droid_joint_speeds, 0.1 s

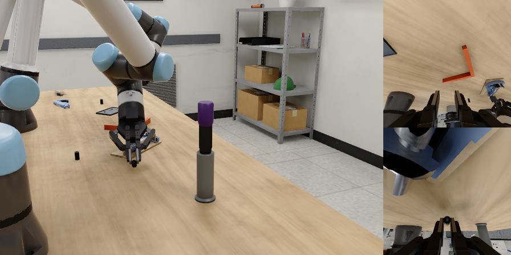R joints 40 29 104 92 116 -28, 369 -121 801, -16 -72 -68, 98 -21 -1, 12. L joints -12 14 104 85 80 14, 490 334 896, -49 -29 -82, 50 -87 1, 28. Camera 148 -1066 1163, 37 89 -29, 92 -38 0

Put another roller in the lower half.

[-0.15, -0.29, 0.00, 0.07, -0.30, -0.59, 1.00, 0.00, 0.00, 0.00, 0.00, 0.00, 0.00, 0.67]
